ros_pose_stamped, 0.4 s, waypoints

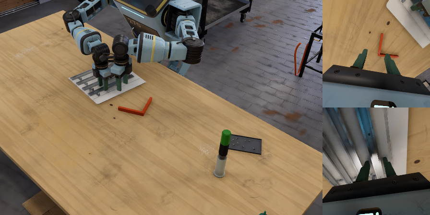R 467 82 787, 0 0 -100, 11 99 0, 38. L 525 300 941, 0 0 -100, -94 -34 0, 50. Base. Camera 1497 1420 2036, -57 -52 -64, -69 73 3
right_pose: {position: {x: 0.4665, y: 0.0819, z: 0.7874}, orientation: {x: -0.056, y: -0.998, z: 0.001, w: 0.001}}
right_gripper: {position: 0.0381}
left_pose: {position: {x: 0.5246, y: 0.2997, z: 0.9415}, orientation: {x: 0.817, y: -0.576, z: -0.003, w: 0.000}}
left_gripper: {position: 0.0503}
base: {forward: 0.0000, left: 0.0000, turn_left: 0.000}

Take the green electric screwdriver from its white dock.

right_pose: {position: {x: 0.4665, y: 0.0823, z: 0.8434}, orientation: {x: -0.056, y: -0.998, z: 0.001, w: 0.001}}
base: {forward: 0.0001, left: 0.0002, turn_left: 0.000}
